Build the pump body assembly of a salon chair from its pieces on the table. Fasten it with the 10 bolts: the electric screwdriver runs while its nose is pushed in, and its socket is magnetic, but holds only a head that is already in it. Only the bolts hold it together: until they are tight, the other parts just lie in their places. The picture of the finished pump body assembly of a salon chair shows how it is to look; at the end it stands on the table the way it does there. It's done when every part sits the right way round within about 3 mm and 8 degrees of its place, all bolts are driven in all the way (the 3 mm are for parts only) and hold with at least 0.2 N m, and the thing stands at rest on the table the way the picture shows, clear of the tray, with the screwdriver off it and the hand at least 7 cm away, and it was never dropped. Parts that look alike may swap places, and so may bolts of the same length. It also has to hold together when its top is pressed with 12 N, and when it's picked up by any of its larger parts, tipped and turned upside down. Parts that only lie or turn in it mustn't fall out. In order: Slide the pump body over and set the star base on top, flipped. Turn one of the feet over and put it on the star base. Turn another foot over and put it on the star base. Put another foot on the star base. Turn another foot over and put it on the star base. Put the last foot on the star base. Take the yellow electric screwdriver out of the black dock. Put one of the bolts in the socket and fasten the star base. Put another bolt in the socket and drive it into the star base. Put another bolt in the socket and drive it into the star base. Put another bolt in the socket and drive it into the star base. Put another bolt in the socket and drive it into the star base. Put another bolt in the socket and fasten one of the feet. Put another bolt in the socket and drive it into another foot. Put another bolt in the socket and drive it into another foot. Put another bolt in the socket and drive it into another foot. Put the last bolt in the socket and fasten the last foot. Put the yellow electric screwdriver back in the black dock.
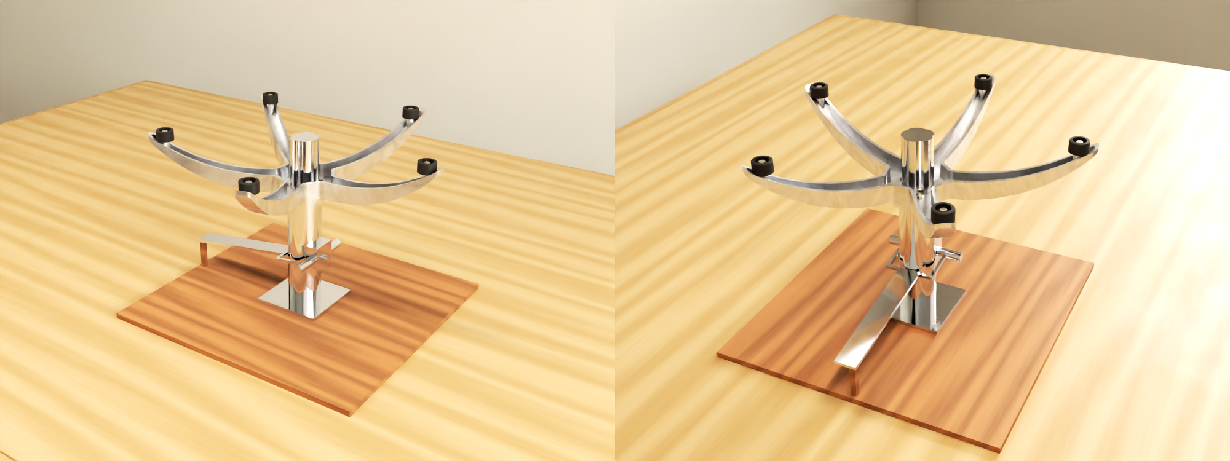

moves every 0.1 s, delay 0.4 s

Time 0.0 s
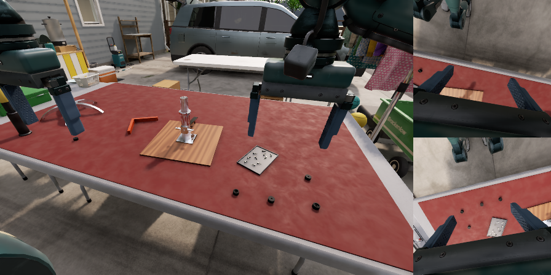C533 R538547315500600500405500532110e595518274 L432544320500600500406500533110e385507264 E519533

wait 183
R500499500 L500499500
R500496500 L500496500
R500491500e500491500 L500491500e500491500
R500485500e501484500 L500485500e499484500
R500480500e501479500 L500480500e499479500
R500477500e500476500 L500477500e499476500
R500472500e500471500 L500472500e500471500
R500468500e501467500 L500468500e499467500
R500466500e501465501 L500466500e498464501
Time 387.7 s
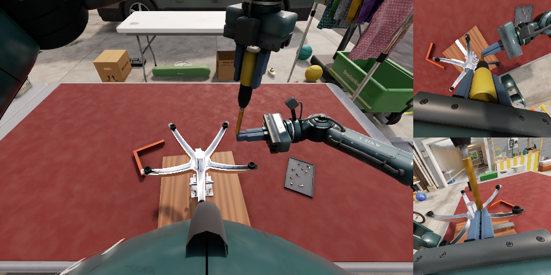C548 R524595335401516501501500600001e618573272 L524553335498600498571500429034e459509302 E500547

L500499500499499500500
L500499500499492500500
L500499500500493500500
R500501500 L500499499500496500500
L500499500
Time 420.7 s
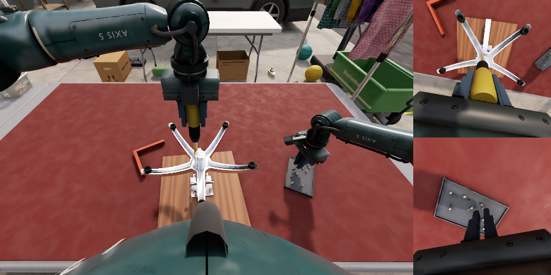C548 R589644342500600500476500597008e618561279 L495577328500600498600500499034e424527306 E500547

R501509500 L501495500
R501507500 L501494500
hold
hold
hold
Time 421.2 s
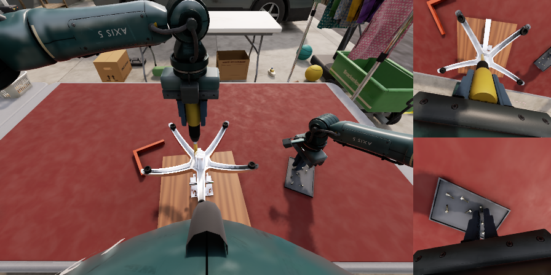C548 R589648343500600500475500597008e617562280 L495577328500600497600500499034e424526306 E500547

R500500500500500500491
hold
hold
hold
hold
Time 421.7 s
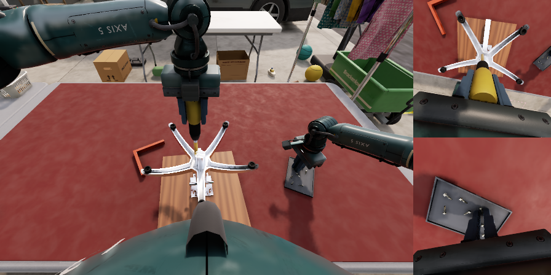C548 R589650343500600500475500597008e616563280 L495575328500600497600500499034e425526306 E500547

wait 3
R500499500
R500496500
R500493501
R501491501
R501493500
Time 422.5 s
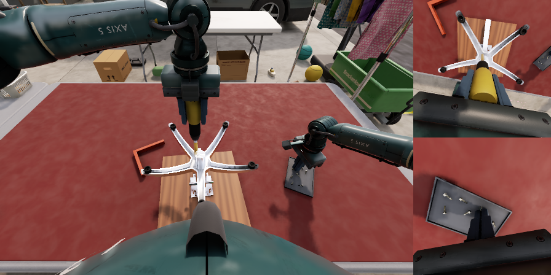C548 R589650343500600500475500597002e616563280 L495575328500600497600500499034e424526306 E500547

R500497500
hold
hold
hold
hold
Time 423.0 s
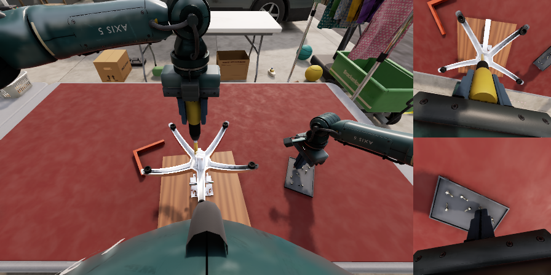C548 R590647343500600500475500597002e617562280 L495575328500600497600500499034e424526306 E500547

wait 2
R499498500500500501500 L500498500
R497494500500500503500 L499495501
R495488499500501506500 L498489501
R491481499500502510500 L498482501
R486474499500503516500 L499475500
R479467500499504522500 L499468499
R476460501498505527500 L501464499
R475456500498505530500 L506466501
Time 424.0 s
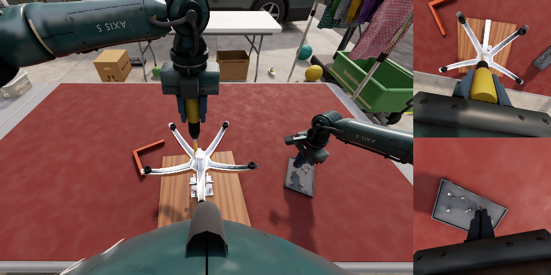C548 R588644343495600500476499597002e618561279 L495574328500600497600500499034e424525306 E500547

R474456499497505531500 L513472502
R472459498497504530500 L523481503
R469463497497504529500 L533488505
R464469496497504527500 L541494508
R460475495496503525500 L543496510
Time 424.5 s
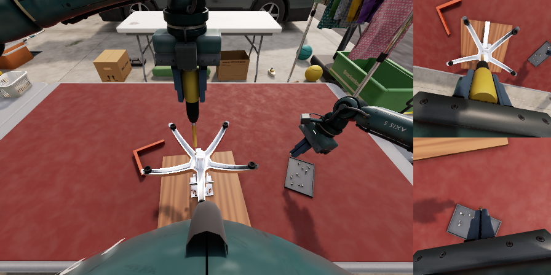C548 R578626343456590500485493599002e623559273 L495558329500600497600500499034e427517305 E500547

R456483495496502523500e495512501 L539498509
R453487494497502522500 L532499506
R453488493497502521500 L523500504
R456488493497501519500 L514500502
R460490493497501516500
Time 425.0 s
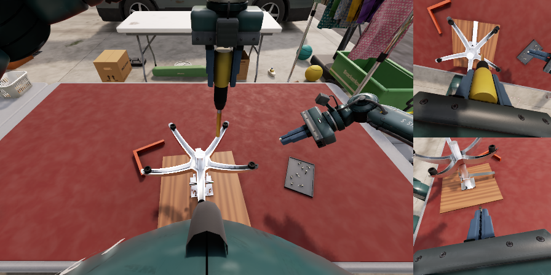C548 R560607342418557501496493600002e624562270 L513552332500600497600500498034e445514306 E500547

R464490493498501513500 L501499501
R470492492499501509500
R476492493499500506500
R483494494
R487495495
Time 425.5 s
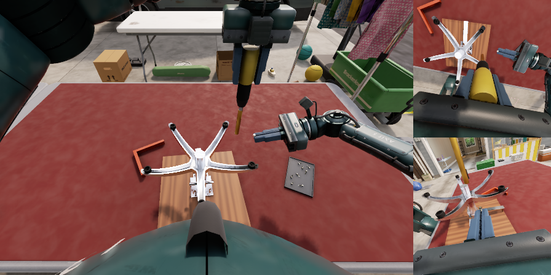C548 R537601338403525501500499600002e619571271 L524552334500600497600500498034e457514305 E500547

R491497496
R495498498
hold
R499500500
hold
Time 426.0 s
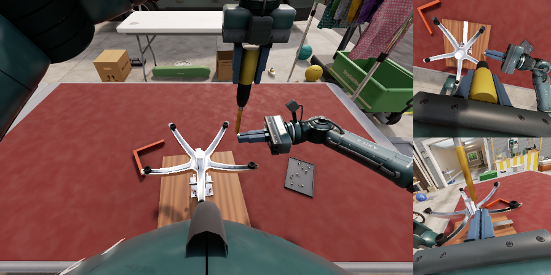C548 R525597335401516501501500600002e617575271 L524552334500600497600500499034e457514305 E500547

hold
hold
hold
hold
hold
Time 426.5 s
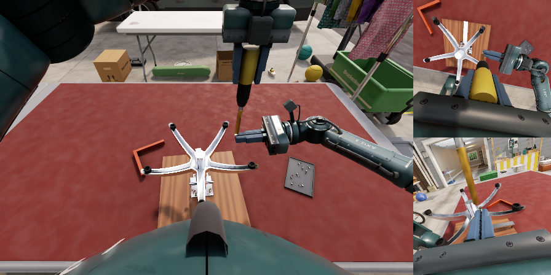C548 R524597335401516501501500600002e617575272 L524552334500600497600500499034e457514305 E500547

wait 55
R500498499496500500500
R500497499490500500500
R500495498487500500500
R500494498486500500500
R500495499490500500500
R500497500
R500498500
hold
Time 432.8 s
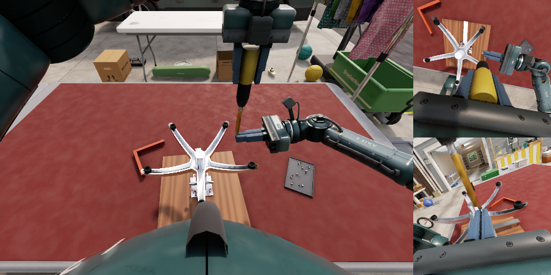C548 R524596334401516499501514599002e617574272 L524552334500600497600500499034e457514305 E500547

hold
hold
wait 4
R500499499
R500499498
R500499498
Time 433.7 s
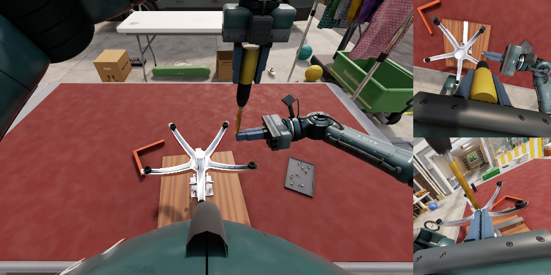C548 R524594334401516498501520598002e617573273 L524552334500600497600500499034e457514305 E500547

R500499498
R500499499504500500500
R500499500509500500500e501498499
R500499502513500501500 L500500500500502500500
R500499502513500501500 L501500500500506500500
R500499502510500500500 L501501500500513500500
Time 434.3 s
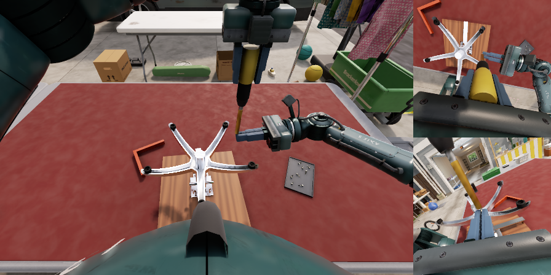C548 R523594333401516498501520598002e617573272 L524552334500600497600500499034e457514305 E500547

R500499501506500500500 L501501500500520500500
R499498501 L500501499500525500500
R499498501 L499501499500527500500
L499501499500528499500
L499501500499529499500
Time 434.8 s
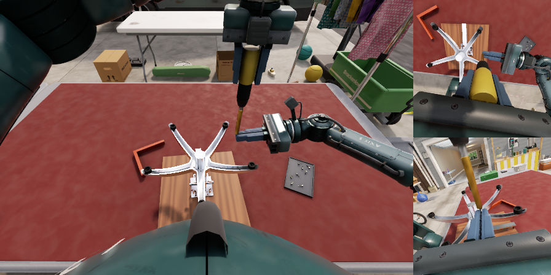C548 R524595334401516501501501600002e618573271 L524552334499600497599500485034e458514305 E500547

L500501500499529500500
L500501500500529500500e502499499
L500501500500529500500e500494498
L499500500500528500500
L499499500500526500500
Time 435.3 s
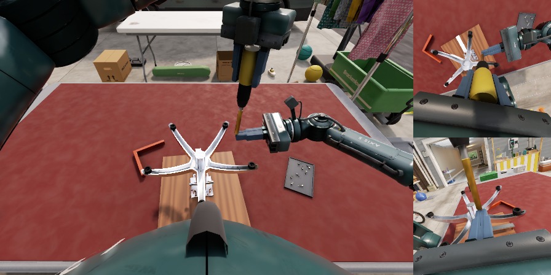C548 R523594334401516501501500600000e618573272 L523552334499600498579500439034e458515305 E500547

R500500500 L500501500500523500500
L500500501499511500500
L500500501499498500500
R500500500 L500499500500492500500
R500501500 L500499499500493500500
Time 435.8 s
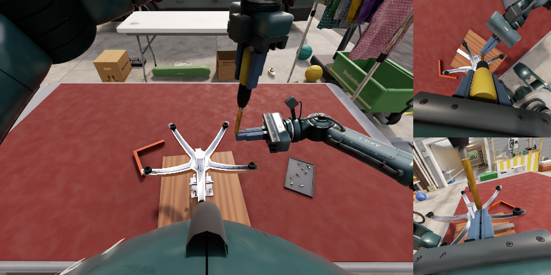C548 R523594334401516501501500600001e618573272 L523552334497600499540500408034e458514305 E500547

hold
hold
hold
L500499500
hold
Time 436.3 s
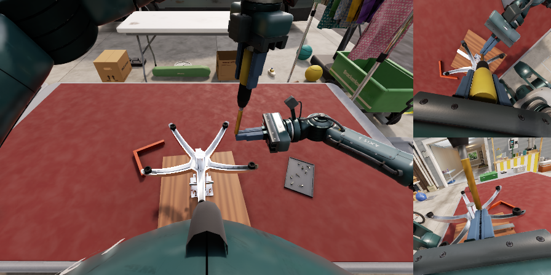C548 R523594335401516501501500600001e617574272 L523552334497600498542500409034e458514305 E500547

hold
hold
R500501500 L500499500
hold
hold
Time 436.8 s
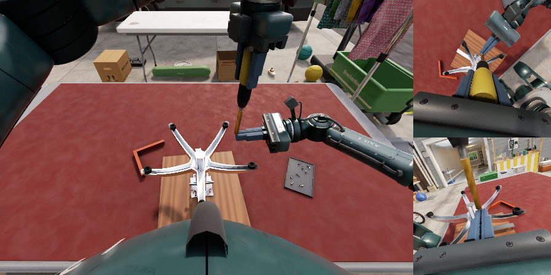C548 R523595335401516501501500600001e617574272 L523552334497600498542500409034e458514305 E500547

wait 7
R500501499
hold
hold
hold
hold
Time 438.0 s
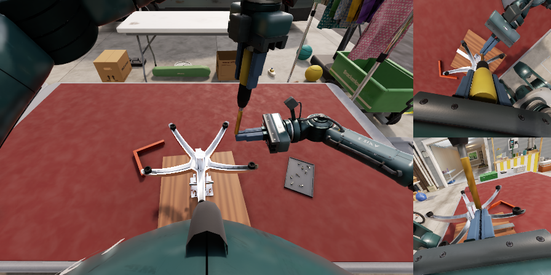C548 R523595335401516501501500600002e617574272 L523552334497600498542500409034e458514305 E500547

hold
hold
hold
hold
hold
R500501501
hold
hold
R500500500
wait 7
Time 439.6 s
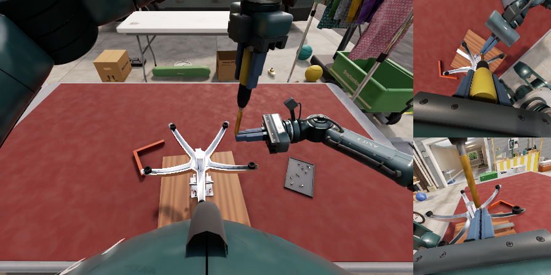C548 R523595335401516501501500600002e617574272 L523552334497600498542500409034e458514305 E500547

R500501499
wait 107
R500502501
R500505501 L500499500500499500500
R500505501 L500499500500495500500
R500504501 L500499499500491500500
L500499499501485500500
L500500499501480500500
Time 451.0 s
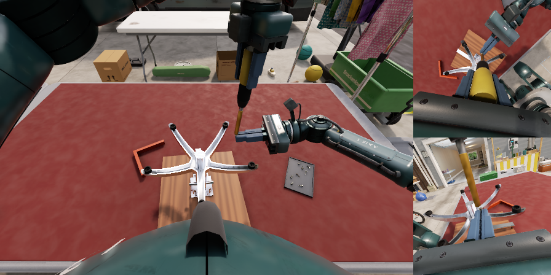C548 R524596335401516501501500600002e617574272 L523552334497600498542500409034e458514305 E500547

L501499500500474500500
L501499500499471500500
L501499500500470500500
L501500500500470500500
L501499499500469500500
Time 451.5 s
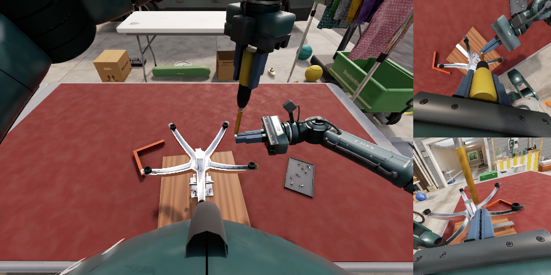C548 R524598335401516501501500600002e616575272 L523553334498600498564500423034e458514305 E500547

L501499499500471500500
L501498500501474500500
L500498500500478500500
L500499499500484500500
L500500499500490500500
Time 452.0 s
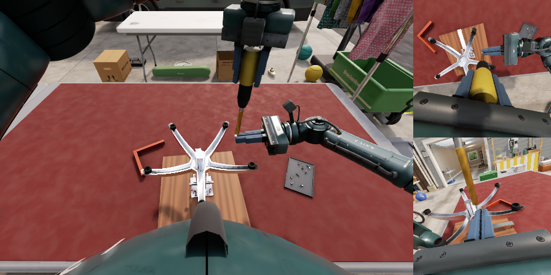C548 R524598335401516501501500600002e616575272 L524553334499600497595500468034e458513304 E500547

L500500500
hold
L500499500500500500500
hold
hold
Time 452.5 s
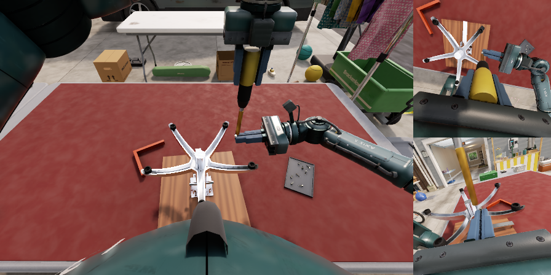C548 R524598335401516501501500600002e616575272 L524553334500600497600500498034e458512304 E500547

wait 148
R501499499498500500500
R501498498494500500500
R501496497490500500500
R502493496486500500500
R502492496486500500500
R501494497492500500500
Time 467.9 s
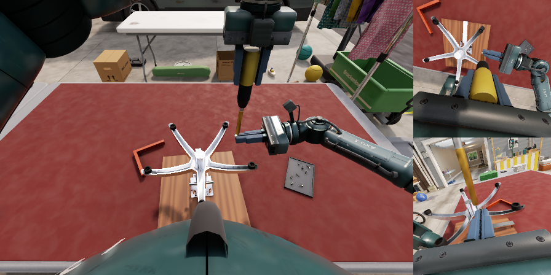C548 R524598335401516501501502600002e616575272 L524553334500600497600500499034e458512304 E500547

R500496499
hold
hold
hold
hold
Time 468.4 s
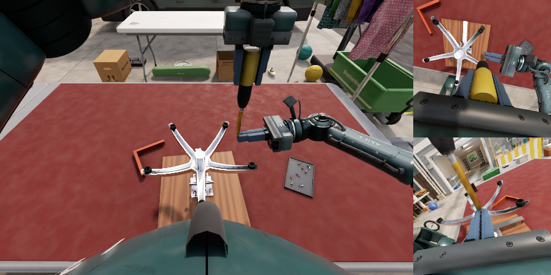C548 R524595333401516498501521598002e618572272 L524553334500600497600500499034e458512304 E500547

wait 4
R500499498
hold
R500499498
R500499498502500501500
R500499499506500501500
R500499500511500500500 L500500500501501500500
R500499501513500500500 L500500500501504500500
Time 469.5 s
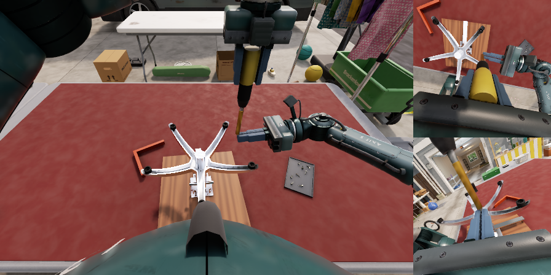C548 R524594333401516498501520598002e618572272 L524552334500600497600500499034e458512304 E500547

R500499501512500500500 L500500500501509500500
R500499501507500501500 L500500500500516500500
R500499501504500501500 L500500500500523500500
L500500499500527500500
R500500501500500500500 L500500498500528500500
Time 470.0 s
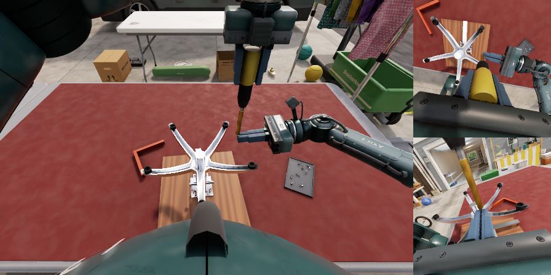C548 R524594333401516500501507600002e618573270 L524552334500600497600500496034e458512304 E500547

L500500499500528500500
L500500500500528500500
L500500500500529500500
L499500499500529500500
R500499500 L499500499500528500500
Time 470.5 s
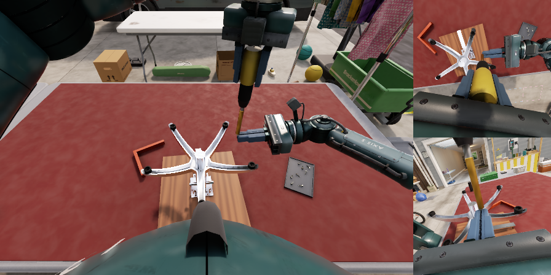C548 R524594333401516501501500600002e618574270 L524552334499600498590500457034e458513304 E500547

L500500500499527500500
L500500500499526501500
L500499499500518501500
L500499499500504500500
L499499500500494500500
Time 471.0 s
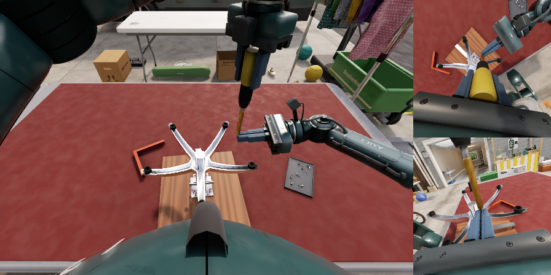C548 R524595333401516501501500600002e618574270 L524553334498600499557500418034e458514305 E500547

R501501500 L500499500499492500500
R501501500 L500499500500494501500
hold
hold
hold
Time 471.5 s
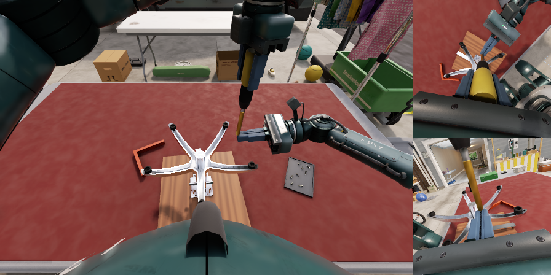C548 R524594333401515501501500600001e618574270 L524553334498600499538500408034e459515305 E500547

hold
hold
hold
hold
hold
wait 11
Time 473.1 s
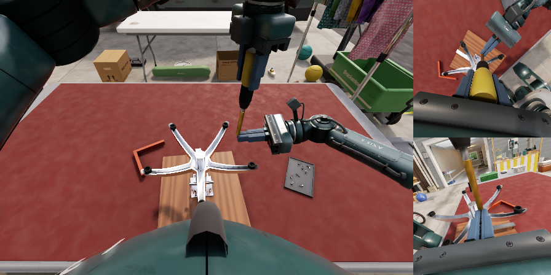C548 R524594333401515501501500600001e618574270 L524553334498600499543500410034e459514305 E500547

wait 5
R500500500500500500514
R500500500500500500509
hold
hold
R500501500
R500502500
R499503500
R499503500
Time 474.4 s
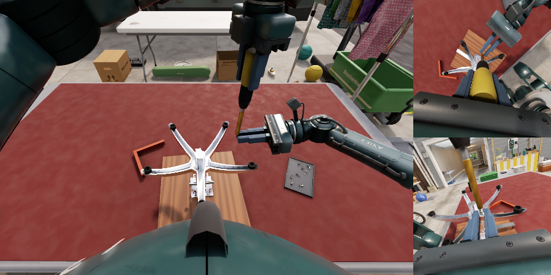C548 R525595333401515501501500600010e618574270 L524553334497600499543500410034e459514305 E500547

R501503500500500499503
R506502500
R512502500500500499496
R520503500499500498500e508491495
R527504500497501495500 L499499500500499499500
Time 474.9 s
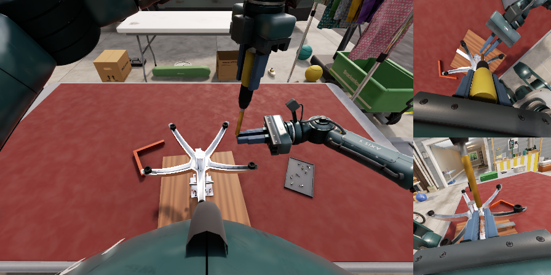C548 R524596334401515501501500600010e618574270 L524553334497600499543500410034e459514305 E500547

R536505501494502491500 L497499498500496499500
R541507500491503487500 L494498495500491500500
R547511500488505482500 L490498491500483500500
R548514499486506479500 L486498489500477500500
R547513500485507477500 L481499487499471500500
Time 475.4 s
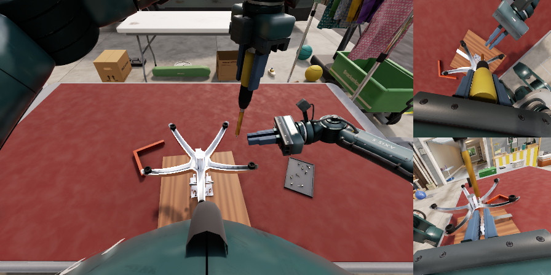C548 R534598334402521501502503600008e621571268 L524553334498600499544500410034e459514305 E500547

R545514501485509476500 L478499485499468500500
R544518502486511475500 L478499484500467500500e472492497
R541525502487512474500 L479499484500466500500
R535531502488513474500 L480499484499467500500
R530537501489515473500 L479499486499470500500
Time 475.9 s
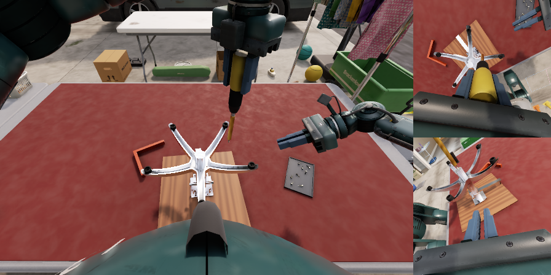C548 R558604334416554502517523596008e628559263 L517553328498600498575500434034e450513305 E500547

R526542500490517472500 L478500488500476501500
R523545499491518472500e493500513 L478502491500482501500
R520545498493517473500 L481507494500489500500
R518540498495516475500 L486513497
R515533499497514480500 L491519498
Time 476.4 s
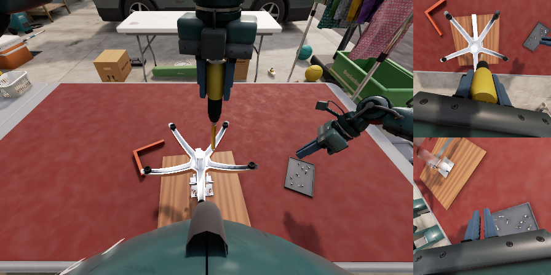C548 R577619334451587502552527581008e629554264 L505552320500600497599500485034e435510304 E500547

R512526500499511484500 L496523499
R508519500499507489500 L499525499
R505512500499504494500 L500525499
R503505500500502497500 L499521500500499500500
L499515500
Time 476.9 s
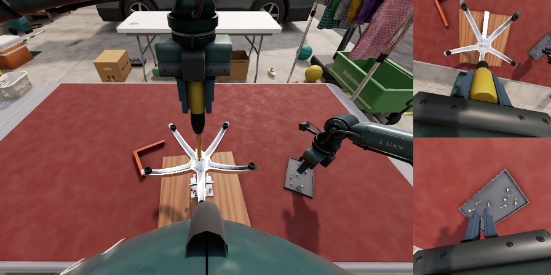C548 R587640334492600501580506560008e625557271 L498560318500600497600500498034e426512302 E500547

L499510499
L500506499
hold
R500500500
hold
